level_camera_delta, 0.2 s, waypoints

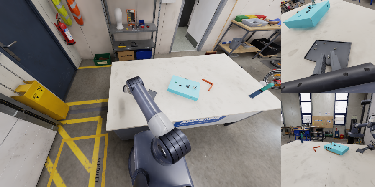R 64 809 574, 89 46 3, 3 0 -100, 16. Base. Head -6 54. Camera 842, 0 81 59, 100 0 0

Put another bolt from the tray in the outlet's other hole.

R502502501500501500497 B500500500
